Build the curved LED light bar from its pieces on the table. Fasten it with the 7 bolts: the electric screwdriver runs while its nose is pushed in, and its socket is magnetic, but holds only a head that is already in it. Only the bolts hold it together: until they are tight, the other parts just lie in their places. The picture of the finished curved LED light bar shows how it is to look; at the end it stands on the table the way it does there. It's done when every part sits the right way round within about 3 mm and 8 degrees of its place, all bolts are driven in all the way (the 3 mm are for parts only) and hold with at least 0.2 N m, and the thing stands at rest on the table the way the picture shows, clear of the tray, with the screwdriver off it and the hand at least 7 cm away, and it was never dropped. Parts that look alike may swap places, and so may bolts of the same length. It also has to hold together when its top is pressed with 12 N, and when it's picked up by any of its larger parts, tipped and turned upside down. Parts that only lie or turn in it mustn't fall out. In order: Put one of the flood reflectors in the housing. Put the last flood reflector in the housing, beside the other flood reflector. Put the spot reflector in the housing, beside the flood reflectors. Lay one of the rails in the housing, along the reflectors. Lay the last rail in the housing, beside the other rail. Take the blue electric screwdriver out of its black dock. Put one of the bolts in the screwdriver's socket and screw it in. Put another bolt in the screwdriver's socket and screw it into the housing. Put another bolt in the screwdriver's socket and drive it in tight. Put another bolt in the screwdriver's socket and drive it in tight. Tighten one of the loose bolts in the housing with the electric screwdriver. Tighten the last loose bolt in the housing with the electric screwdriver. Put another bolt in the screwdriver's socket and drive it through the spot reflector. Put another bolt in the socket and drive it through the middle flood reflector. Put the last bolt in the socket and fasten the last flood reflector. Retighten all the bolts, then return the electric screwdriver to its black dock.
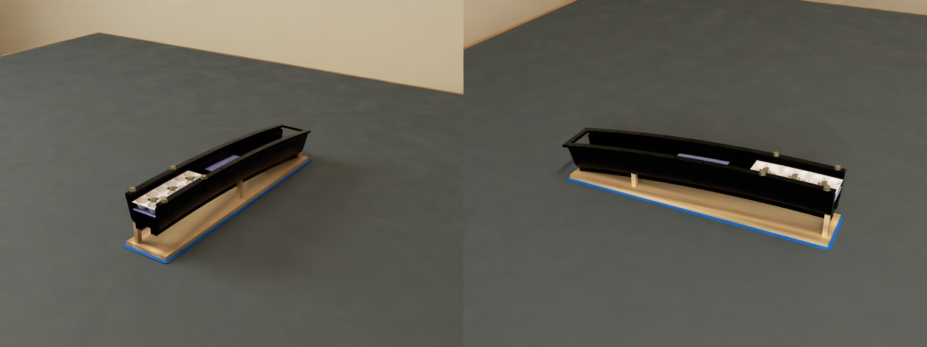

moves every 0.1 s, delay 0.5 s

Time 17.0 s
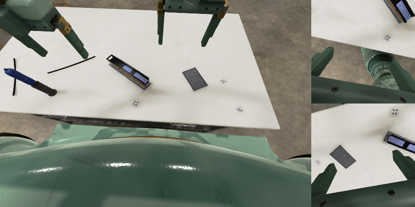C570 R518556315500600499400500507110e588500293 L436560307499600499600501494110e373525276

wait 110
R500503500 L500503500
R500511500e501511503 L500510500
R500519501e501520506 L500519501e498511501
R501526501499500500500e502527508 L500526501499500500500e498516501
R500527501e503529509 L500527501e498522502
R500528499e503531510 L500528499e498526504
R500526498e502529509 L500526499e498525504
R500521499e502523507 L500521499e498521503
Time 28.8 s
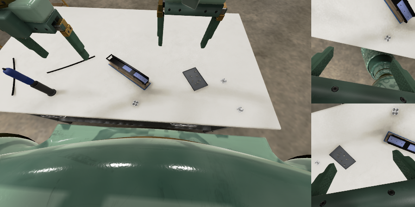C570 R518557313500600499400500507110e588499292 L436561305499600499600501494110e373522274

R500512499 L500513498501500500500
R500504498501500500500
L500499498
R500500498
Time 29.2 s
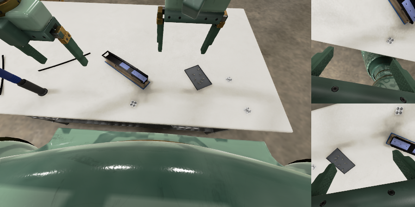C570 R518558309500600498400500507110e589503292 L436562301499600498600501494110e372523271

hold
hold
hold
hold
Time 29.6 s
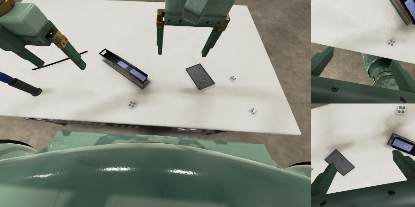C570 R518558307500600499400500507110e589502292 L435561299499600499600501494110e371523270

hold
hold
hold
hold
